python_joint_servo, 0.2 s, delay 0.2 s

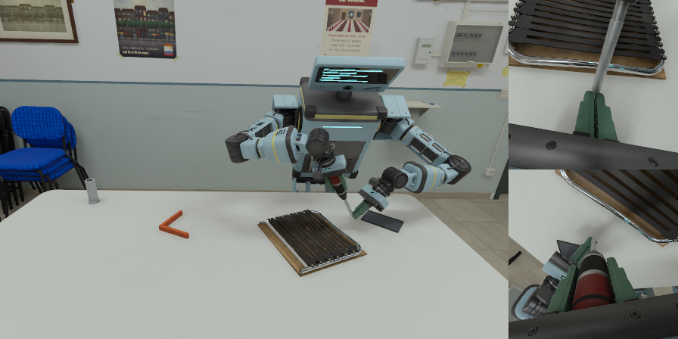R joints 105 39 -69 109 -78 80 90, 453 -76 194, -14 49 -86, -40 -82 -40, 37. L joints 82 42 -78 122 -120 48 2, 423 15 59, 18 -69 -70, -97 -26 1, 2. Torso joints 384. Base. Camera 1411 -408 654, -92 2 -38, 1 100 2
right.servo_j([1.830, 0.685, -1.210, 1.907, -1.357, 1.403, 1.566])
right.gripper.move(0.037)
left.servo_j([1.439, 0.729, -1.354, 2.130, -2.095, 0.833, 0.037])
left.gripper.move(0.002)
torso.move(0.384)
base.move(0.000, 0.000, 0.000)

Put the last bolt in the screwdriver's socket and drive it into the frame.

right.servo_j([1.832, 0.686, -1.211, 1.912, -1.364, 1.401, 1.571])
right.gripper.move(0.027)
left.servo_j([1.439, 0.726, -1.354, 2.129, -2.097, 0.834, 0.039])
left.gripper.move(0.016)
